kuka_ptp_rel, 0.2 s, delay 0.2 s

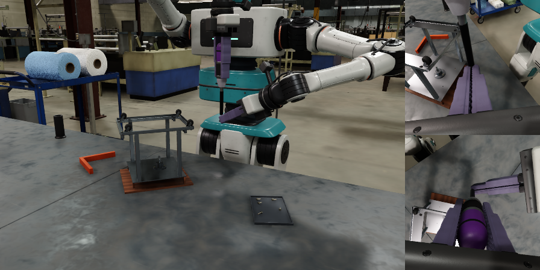R joints 123 -2 -97 89 -57 84 -56, 343 89 340, -1 1 -100, 61 79 0, 33. L joints 64 66 -83 110 -41 58 -86, 345 103 205, -22 -86 -47, -97 24 1, 1. Torso joints 389. Base. Camera 1268 562 459, -83 -48 -29, -50 86 0

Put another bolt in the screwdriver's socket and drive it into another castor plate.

R: PTP_REL {A1 3.49, A2 -0.57, A3 -3.41, A4 0.21, A5 4.13, A6 -2.99, A7 21.16}
R: GRIP(22.7)
L: PTP_REL {A1 -0.01, A2 0.14, A3 0.03, A4 0.12, A5 0.04, A6 0.00, A7 -0.05}
L: GRIP(0.0)
